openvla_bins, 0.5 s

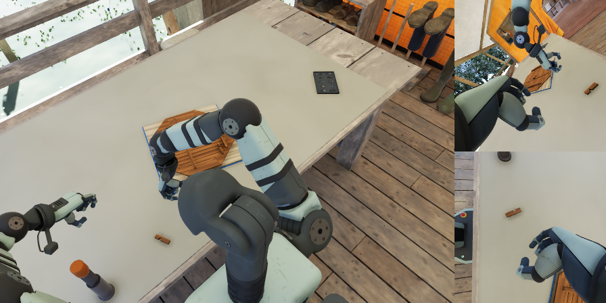R -143 144 1029, 65 65 39, -74 42 53, 14, tips 14 21 90, 14 58 92, 5 37 62, -8 34 56. L -374 168 895, 28 44 85, -47 84 -28, 16, tips 14 -19 91, 14 -59 91, 5 -36 62, -8 -34 55. Base. Camera 994, -4 -62 -79

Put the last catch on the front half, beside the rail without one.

113 146 121 111 64 102 44 128 128 128 128 128 128 128 128 128 128 128 128 128 128 128 128 128 128 52 128 128 128 128 128 128 128 128 128 128 128 128 128 128 128
